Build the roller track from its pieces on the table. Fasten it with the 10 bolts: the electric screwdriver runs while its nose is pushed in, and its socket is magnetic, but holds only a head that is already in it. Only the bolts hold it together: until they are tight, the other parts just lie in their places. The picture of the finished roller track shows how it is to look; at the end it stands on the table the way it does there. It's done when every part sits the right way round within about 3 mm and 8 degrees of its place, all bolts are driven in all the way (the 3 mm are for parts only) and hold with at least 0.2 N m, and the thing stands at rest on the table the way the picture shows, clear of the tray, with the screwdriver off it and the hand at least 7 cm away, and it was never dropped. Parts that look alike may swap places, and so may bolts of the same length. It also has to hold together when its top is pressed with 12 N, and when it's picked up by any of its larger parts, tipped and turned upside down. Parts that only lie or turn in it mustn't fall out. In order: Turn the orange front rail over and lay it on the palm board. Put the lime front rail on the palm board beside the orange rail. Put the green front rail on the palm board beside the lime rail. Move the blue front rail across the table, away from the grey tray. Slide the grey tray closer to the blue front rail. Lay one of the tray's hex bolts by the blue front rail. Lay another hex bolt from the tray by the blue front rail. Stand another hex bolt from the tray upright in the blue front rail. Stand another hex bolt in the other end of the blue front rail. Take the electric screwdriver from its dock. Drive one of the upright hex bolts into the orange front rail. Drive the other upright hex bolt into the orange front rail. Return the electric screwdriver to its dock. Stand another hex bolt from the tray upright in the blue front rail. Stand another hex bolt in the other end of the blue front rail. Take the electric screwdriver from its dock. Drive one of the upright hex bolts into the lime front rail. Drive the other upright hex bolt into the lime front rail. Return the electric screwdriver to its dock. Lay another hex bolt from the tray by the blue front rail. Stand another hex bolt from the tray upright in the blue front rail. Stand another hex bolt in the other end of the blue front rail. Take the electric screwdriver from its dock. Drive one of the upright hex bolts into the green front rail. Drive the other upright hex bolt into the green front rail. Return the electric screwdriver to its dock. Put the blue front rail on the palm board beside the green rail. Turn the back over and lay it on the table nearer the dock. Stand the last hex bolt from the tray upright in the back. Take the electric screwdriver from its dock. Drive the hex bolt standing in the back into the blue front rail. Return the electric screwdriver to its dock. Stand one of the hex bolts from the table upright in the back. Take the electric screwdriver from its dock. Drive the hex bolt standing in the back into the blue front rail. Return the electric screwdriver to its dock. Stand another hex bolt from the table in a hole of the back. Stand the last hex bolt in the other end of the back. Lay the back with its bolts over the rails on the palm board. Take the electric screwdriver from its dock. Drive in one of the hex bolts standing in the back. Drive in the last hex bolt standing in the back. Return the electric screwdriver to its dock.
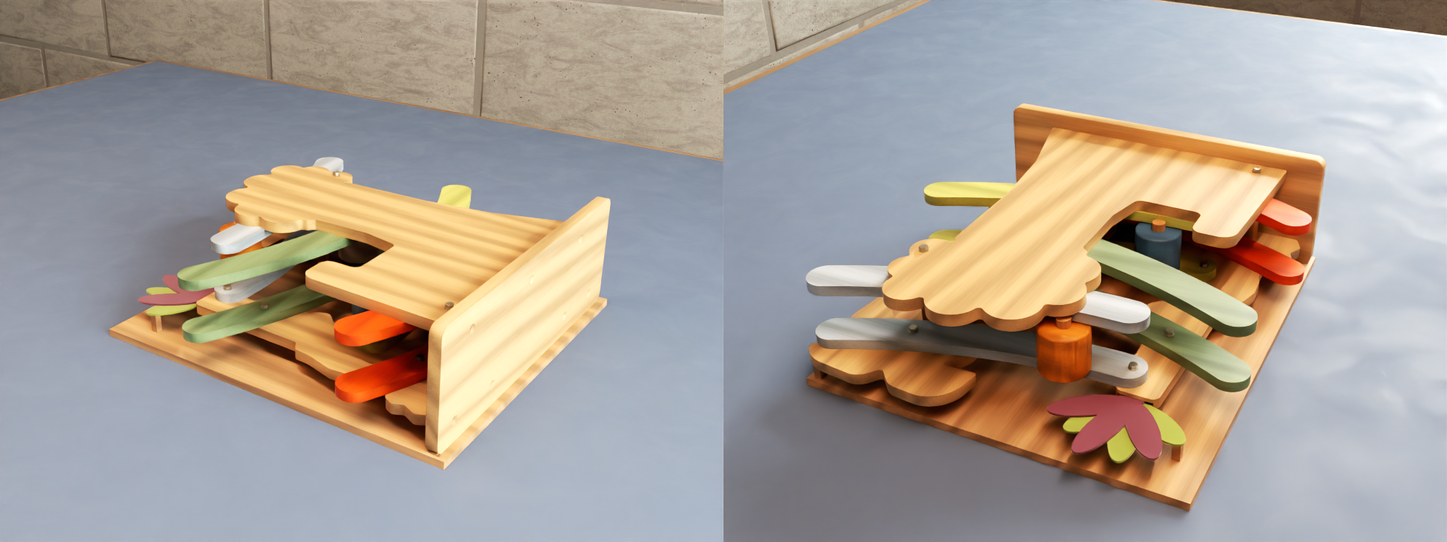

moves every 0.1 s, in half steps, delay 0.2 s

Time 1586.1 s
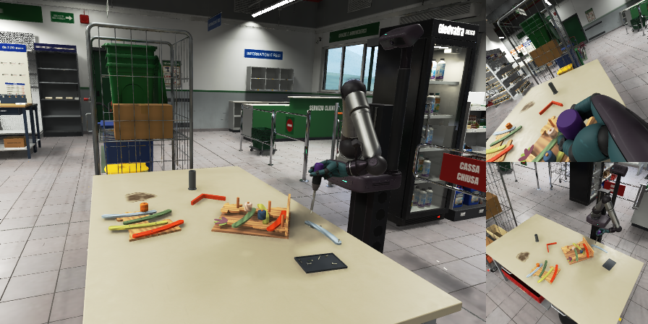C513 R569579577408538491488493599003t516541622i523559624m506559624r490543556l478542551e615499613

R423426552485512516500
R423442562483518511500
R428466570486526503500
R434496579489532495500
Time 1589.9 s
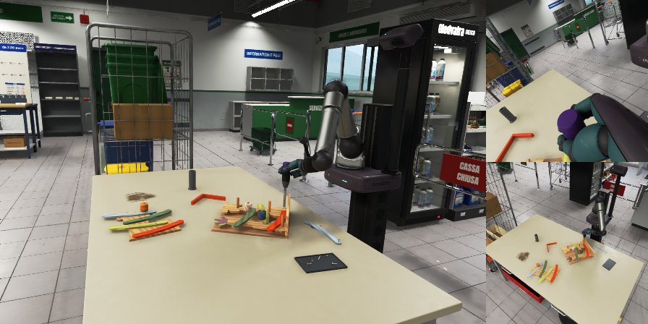C513 R544588607419548533539501592003t517541622i523559624m507559624r490543556l478542551e599502619

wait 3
R502498504
hold
R502502504
R502508501
R502508501m499496498
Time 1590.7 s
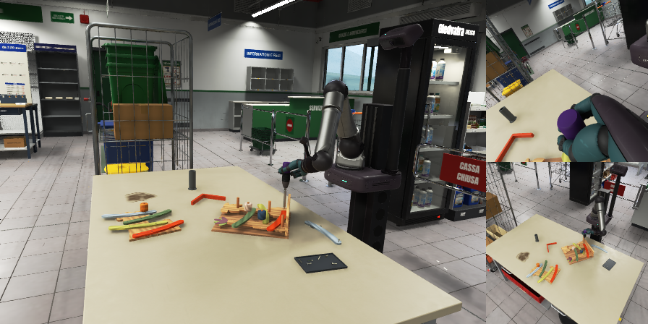C513 R544589607419548533539501592003t517541622i523559624m507559624r490543556l478542551e599502619

hold
hold
hold
hold
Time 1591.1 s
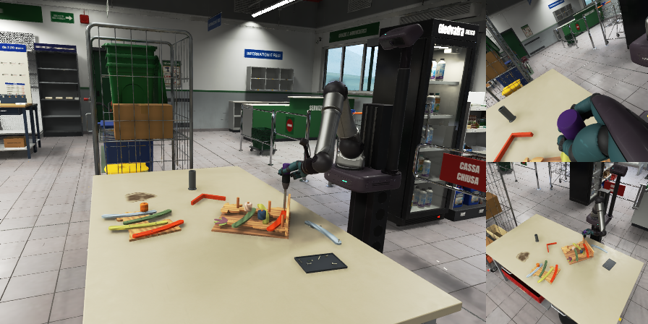C513 R544590607419548533539501592003t517541622i523559624m506559624r490543556l478542551e598503618

hold
Rt501509497r499500500
R501500503t502516493i499492498m500492496r499500501
R501502503t502519491i499491497m500491495
R501504503i499490497
Rm499491496
R501502503i498491497
R501502503
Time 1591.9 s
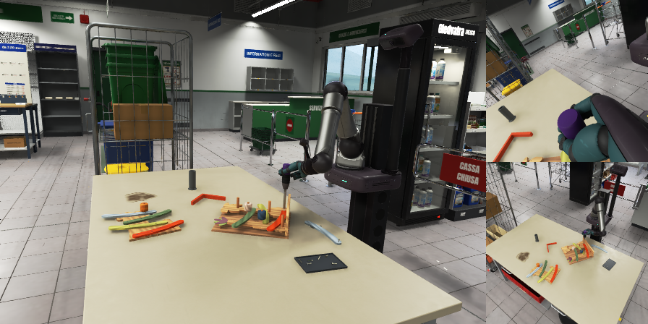C513 R544591607419548533539501592000t517543621i524558624m507558624r490543556l478542551e598503618

R501502503t502517493
R502502501
R502502501
R502502501
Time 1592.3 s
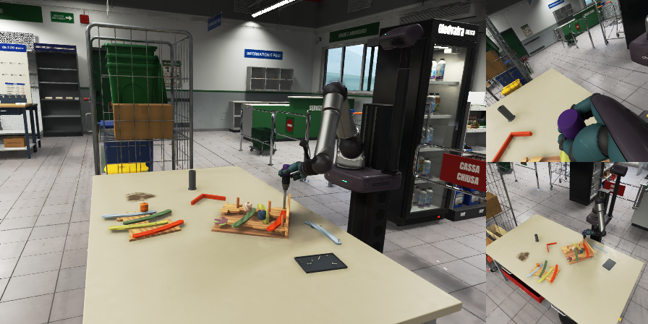C513 R544591607419548533539501592000t517543621i523558624m506557624r490544556l478542551e598504617

R501502503m499491495r500500499
R501502503
hold
R501504503
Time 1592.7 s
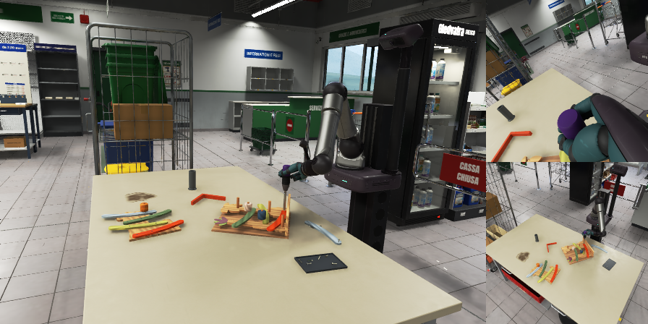C513 R544592607419548533539501592000t517543622i523557624m506557624r490544556l478542551e598504617

hold
hold
hold
hold
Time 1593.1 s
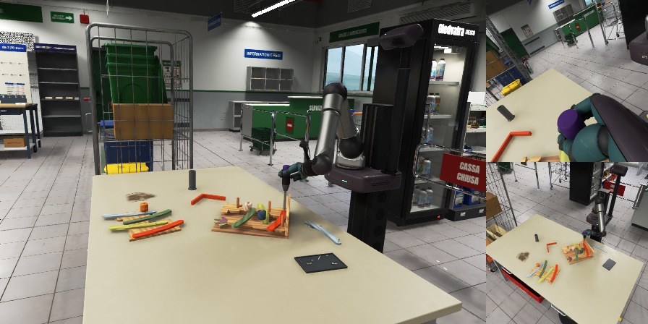C513 R544592607419548534539501592000t517543622i523557624m506557624r490544555l478542551e597504617

R501504503t501517493
hold
Ri499493498
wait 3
R501504503
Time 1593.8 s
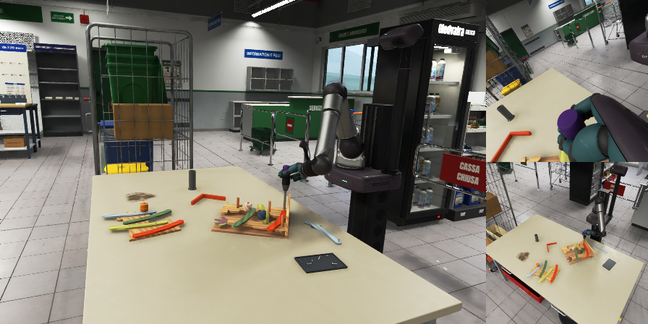C513 R544592607419548534539501592000t517543622i523557624m506557624r490544555l478542551e597504617

Rt500517493
hold
hold
hold
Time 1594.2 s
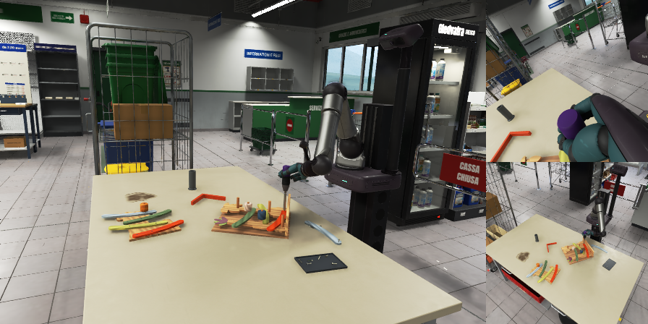C513 R544593607419548534539501592000t517543622i523557624m506557624r490544555l478542551e597504617

R501504503
Rt500517492
hold
hold
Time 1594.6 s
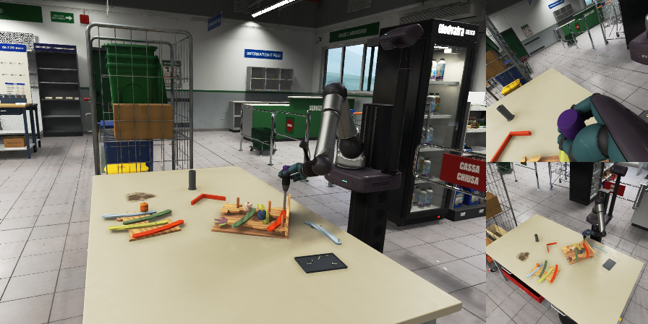C513 R544593607419548533539501592000t517543622i523557624m506557624r490544555l478542551e597504617

Rt500517493
R502504501i499492497
hold
hold
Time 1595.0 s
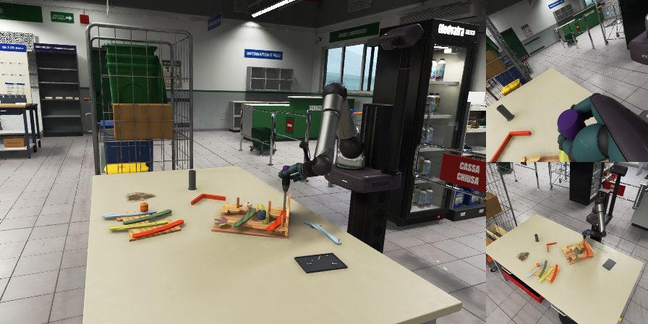C513 R544593607419548533539501592000t517543621i523557624m506557624r490544555l478542551e597504617

R501504503i499494498
hold
hold
hold
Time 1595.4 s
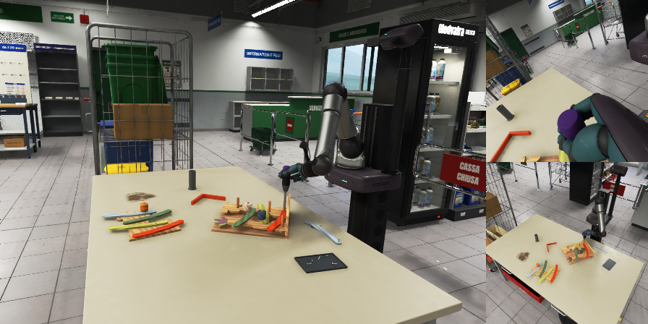C513 R544593607419548533539501592000t517543622i523556623m506557624r490544555l478542551e597504617

Rt499517492
R501504503
hold
hold
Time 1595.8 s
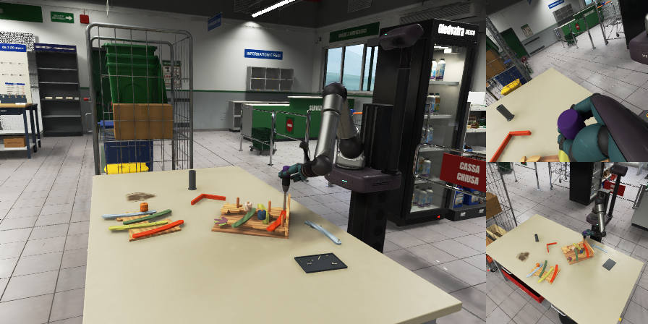C513 R544593607419548533539501592000t517543621i524556623m506557624r490544555l478542551e597504617

R499504502t499517493
hold
hold
R501504503
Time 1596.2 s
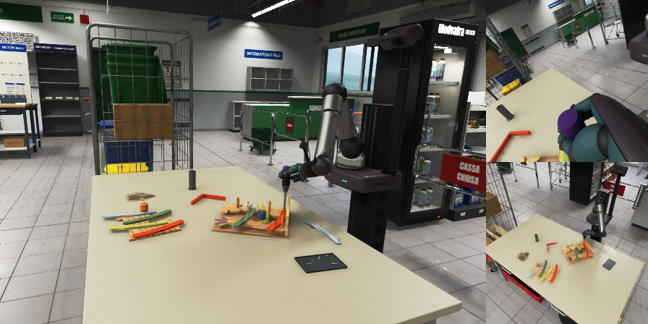C513 R544593607419548533539501592000t517543621i524556623m506557624r490544555l478542551e597505617

hold
hold
R501504503
hold
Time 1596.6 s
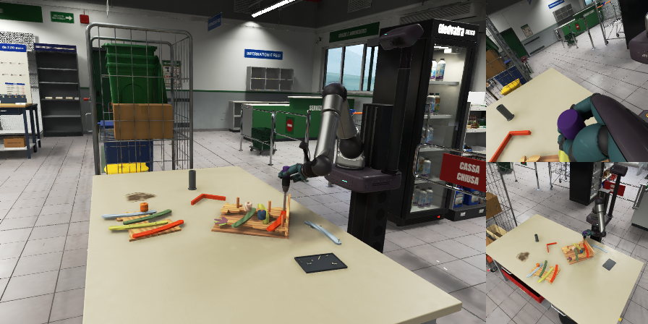C513 R544593607419548533539501592000t517543622i524556623m506557624r490544555l478542551e597505617

R501506503
hold
R501504503
hold
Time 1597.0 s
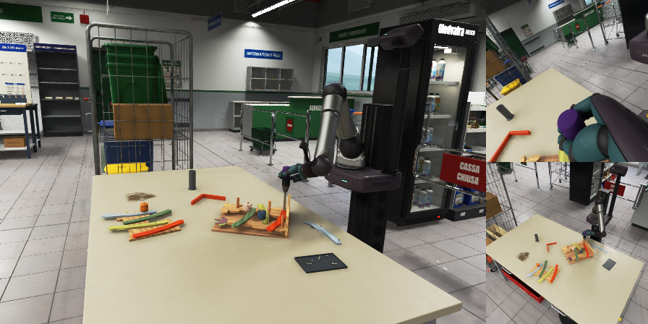C513 R544594607419548533539501592000t517543622i524556623m506557624r490544555l478542551e597505616

R501504503
hold
hold
hold
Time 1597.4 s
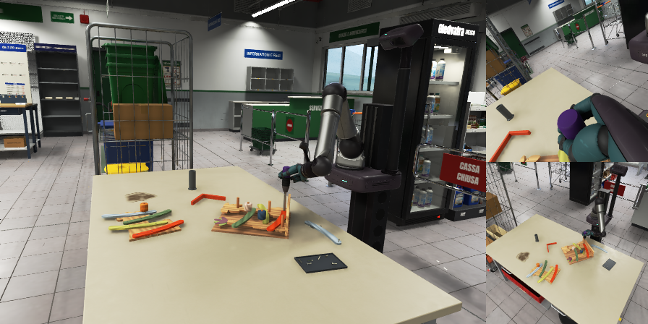C513 R544594607419548533539501592000t517543622i524556623m506557624r490544555l478542551e597505616

hold
hold
hold
hold
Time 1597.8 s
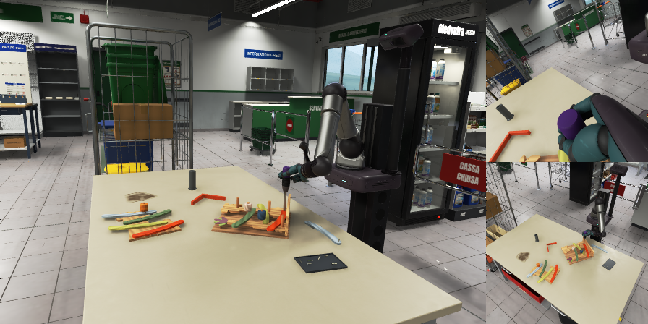C513 R544594607419548533539501592000t517543622i524556623m506557624r490544555l478542551e597505616

Re488506504
hold
R501504503
R501504503499500502500
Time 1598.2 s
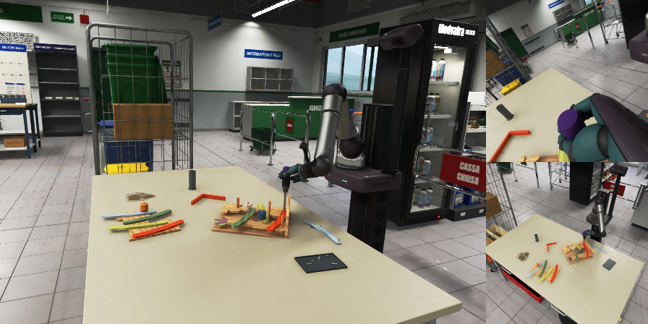C513 R544594607419548533539501592000t517543622i524556623m506557624r490544555l478542551e596505617

hold
R501506503
Rr500499500
R501504503i498493498
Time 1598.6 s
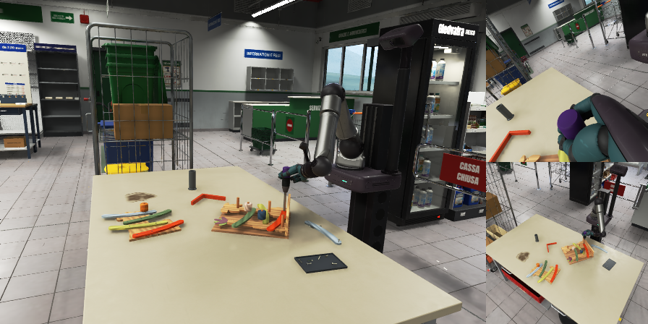C513 R544594607419548533538501592000t516543622i524556624m506557624r490544556l478542551e596505617

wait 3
R502506501
hold
hold
R501504503
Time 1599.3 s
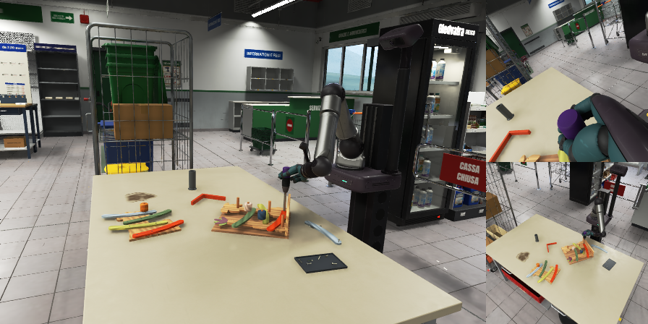C513 R544594607419548533539501592000t516543622i523557624m506557624r490544556l478542551e595505617

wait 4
R501502503t500514494i499494498m500493496
R502500501t499511496i499495499m500494497
R502498501t499510496i499496499m500495497
R501496503t499509497i499497499
R501494503t499508497m499496498
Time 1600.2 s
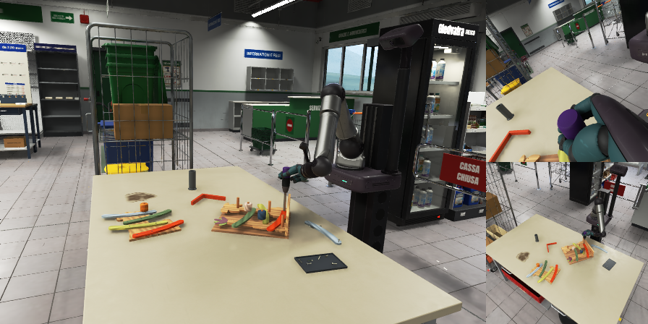C513 R544594607419548533539501592000t516542622i523558624m507557624r490544556l478542551e596505617

R501492503i500497499
R501490503t499507498m499496498
R502488501
R503484502
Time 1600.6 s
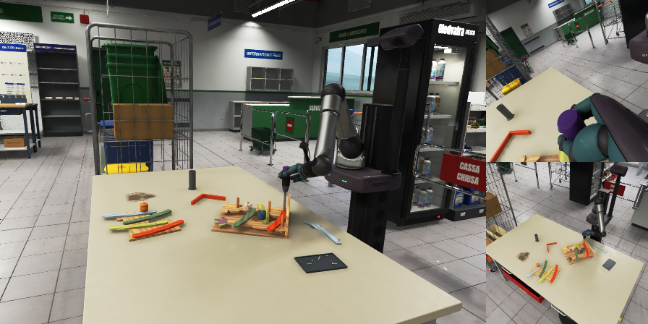C513 R544593607419548533539501592001t516542622i523558624m506558624r490544556l478542551e596505618

R503486502
R502488504m500496498
R502490504i499498500
R502492504
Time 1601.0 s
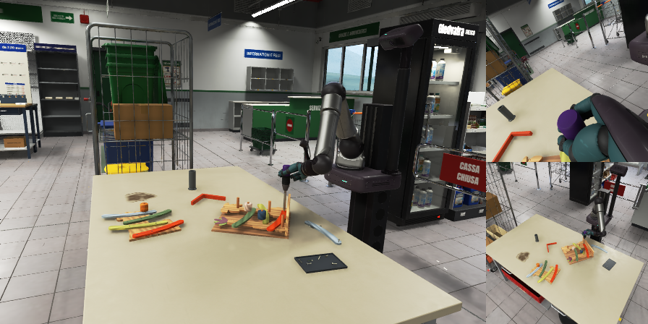C513 R544591607419548533539502592002t516541622i523558624m506558624r490544556l478542551e597504618

hold
Ri499496499
hold
hold
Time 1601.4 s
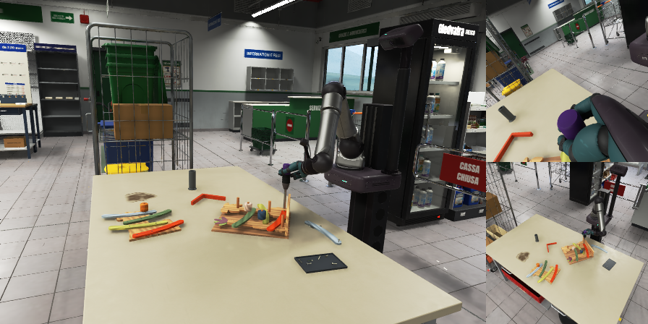C513 R544590607419548533539502592002t516541622i523559625m506558624r490544556l478542551e597503619

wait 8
Rt500507498
hold
hold
hold
Rm500497498
hold
Rt501508497
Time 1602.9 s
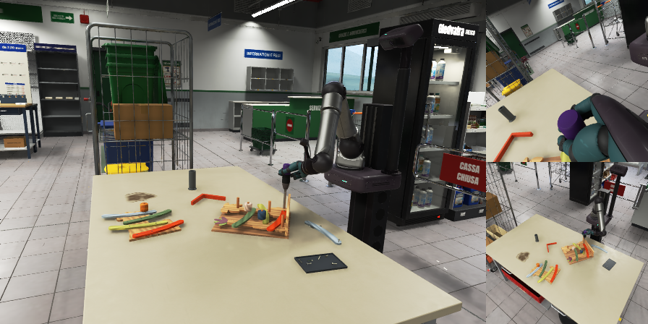C513 R544590607419548533539502592003t516541623i523559625m507558624r490544556l478542551e597503619

hold
hold
Rt500507497
Rm499496498
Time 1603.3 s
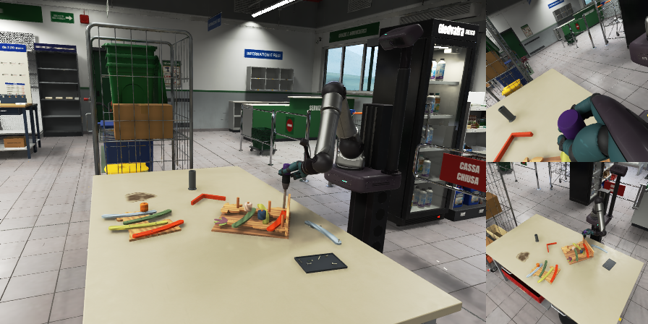C513 R544590607419548533539502592002t516542622i523559625m507558624r490544556l478542551e597503619

hold
Rt500506498
hold
hold
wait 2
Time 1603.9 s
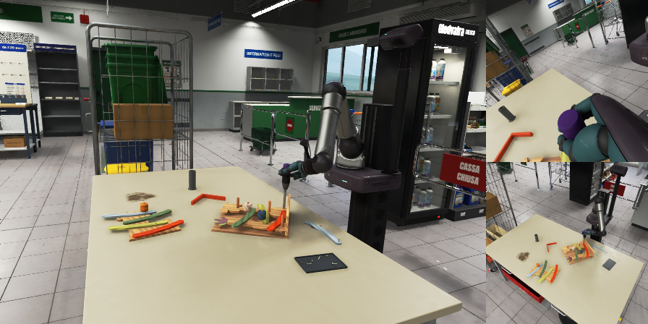C513 R544590607419548533539502592002t516542622i523559625m506558624r490544556l478542551e597503619

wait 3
Ri500495498
hold
Ri500496499
Ri500498500
hold
Ri499496499
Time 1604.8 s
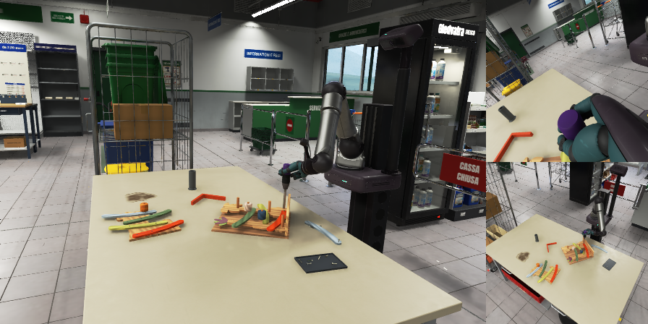C513 R544590607419548533539502592002t516542622i523558625m506558624r490544556l478542551e597503619

hold
hold
hold
hold
hold
hold
hold
hold
Rm500497499
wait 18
Rt501506498
hold
hold
Rt500507498m499496498
hold
hold
hold
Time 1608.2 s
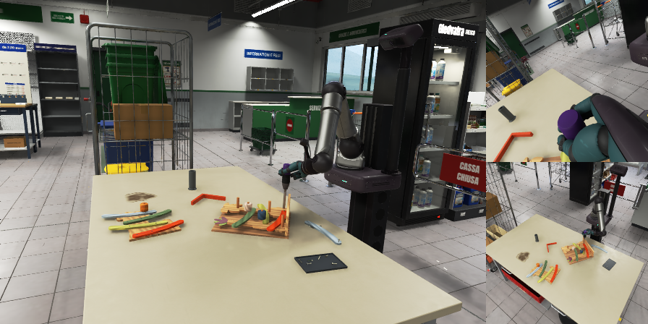C513 R544590607419548533539502592002t516541622i523559625m506558624r490544556l478542551e597503619

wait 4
R502492501500498500500
R504486501501494503500
R505472496506486506500
R505462492508480510500
R505452484511472512500
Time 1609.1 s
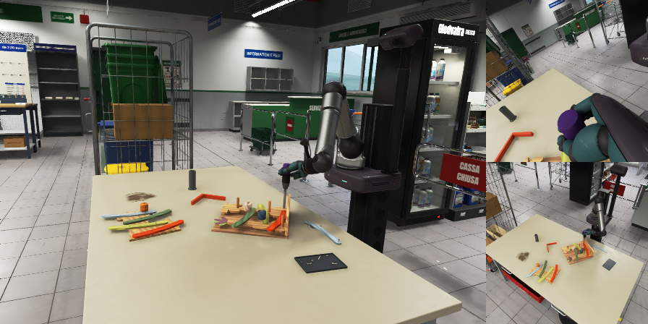C513 R544589607418547532537501593002t516541622i523559625m506558624r490544556l478542551e598502619

R508448481511466512500
R510450473514462512500
R515456467515460510500
R520464458513460509500
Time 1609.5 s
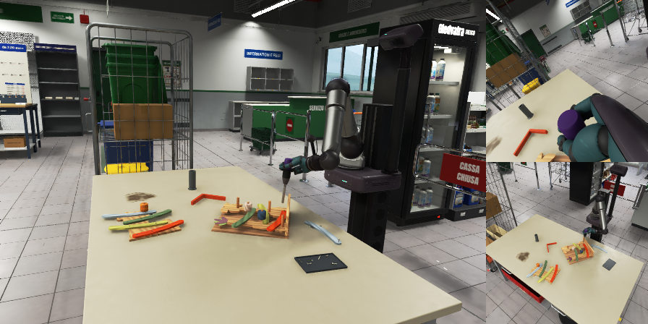C513 R545581603410539520520497598002t516541622i523559625m506558624r490543556l478542551e604498621

R526470450513458506500
R537476440511458502500
R544478433510456499500
R552482424509456497500
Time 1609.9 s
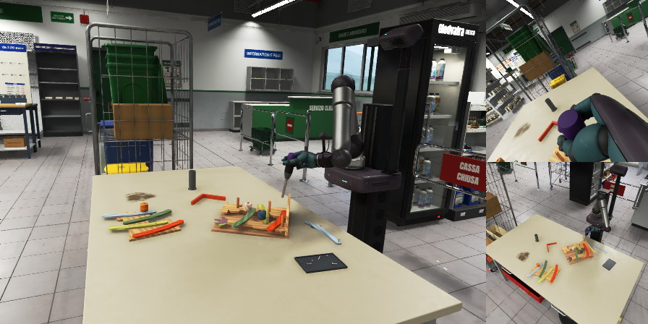C513 R547576596406535503500490600002t516541622i523559625m506558624r490543556l478542551e608496622

R557488420508458496500i499495498m500497498
R563494415504458493500
R568502411503460492500
R572508413502460489500i500497499
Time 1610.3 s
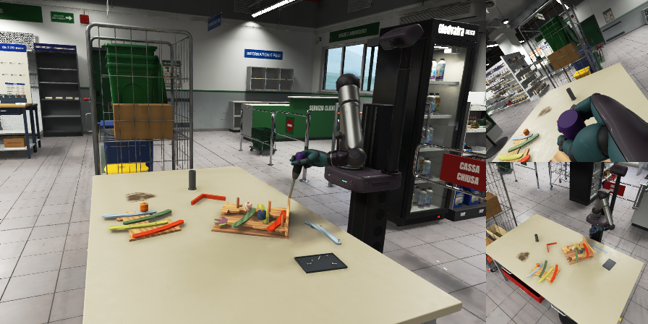C513 R557573580410537478471484594002t516541622i523558624m506558624r490543556l478542551e614494622

R573512414500462488500
R575518415499462487500
R575522418496464488500
R573532421494464487500
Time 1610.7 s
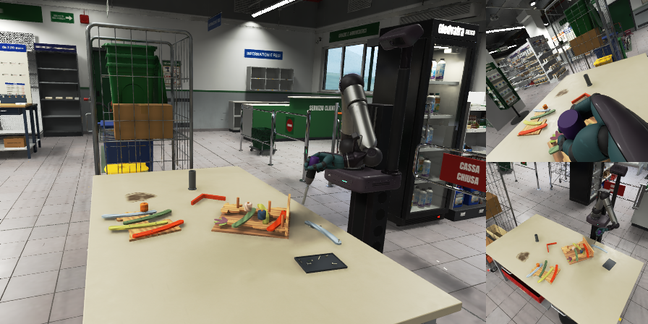C513 R569575564419542459449486585002t516541622i523558624m506558624r490543556l478542551e616495619

R569540428495466485500
R559544436494468484500
R551544445493470486500
R538542460493476488500
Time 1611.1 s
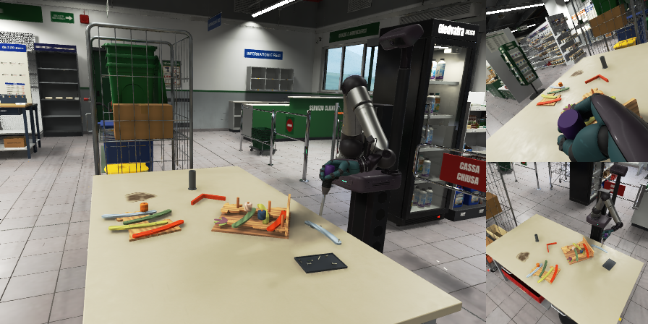C513 R582581549433547442432493573002t516541622i523558624m506558624r490543556l478542551e617497615

R527540477496482492500
R517536489497488493500
R509528497498492496500
R506520502
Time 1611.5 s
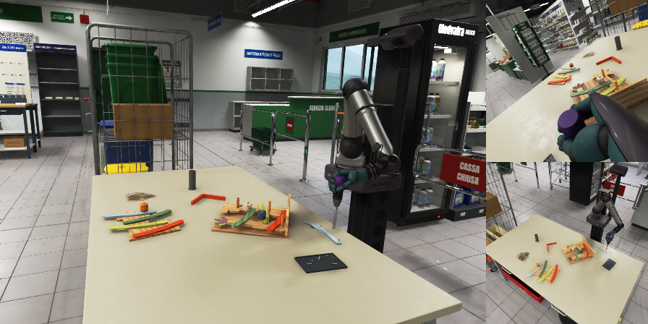C513 R588589541445548432423500563002t516541622i523558624m506558624r490544556l478542551e617500611

R504514505
hold
hold
R501498503
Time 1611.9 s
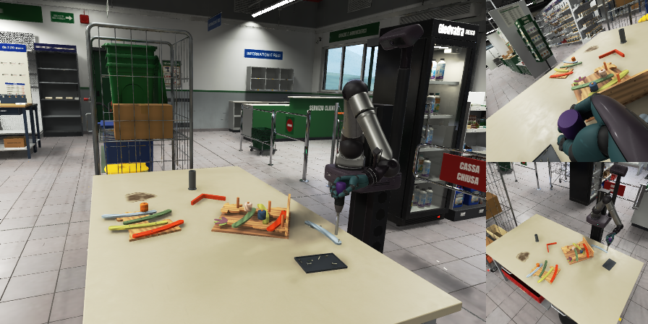C513 R589593541447548430421502561002t516541622i523558624m506558624r490544556l478542551e616501610

hold
hold
hold
hold
hold
hold
Rm500496498
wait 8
Rt501508497
hold
hold
